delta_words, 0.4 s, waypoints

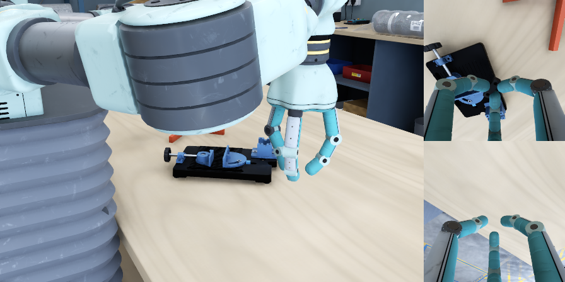R 120 239 552, -1 100 0, 60 1 -80, 25, tips 0 -21 147, 18 10 146, -18 10 146. L -1 323 1102, -1 100 1, -3 -1 100, 12, tips 0 14 132, 15 -8 132, -11 -5 132. Base. Camera 438, 0 34 94, 100 1 0

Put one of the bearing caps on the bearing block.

Ri500500500m500501500 L right 96 near 59 ccw 35 close 3t500499500i497501499m502500499
